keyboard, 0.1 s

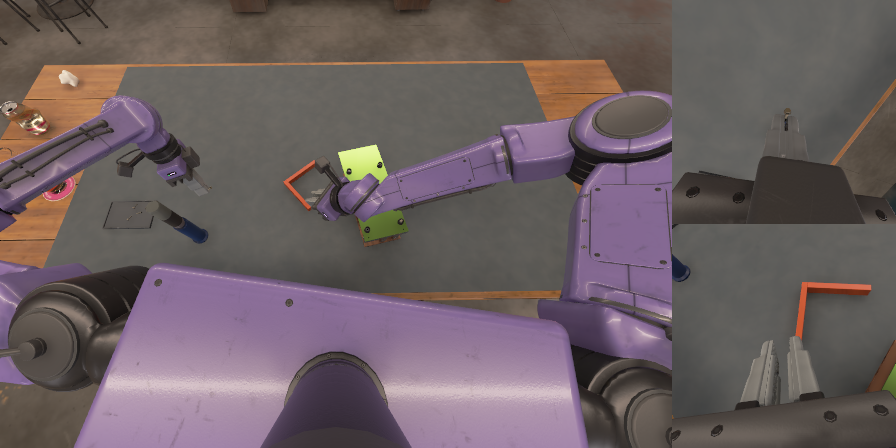R -57 578 295, -56 74 37, 55 0 84, 14. L -349 563 316, 14 98 -16, 32 -20 -93, 2. Base. Camera 727, 0 93 36, 100 0 0

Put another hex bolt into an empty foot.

L> d23 f1 w3 i1 e3 l1 x2
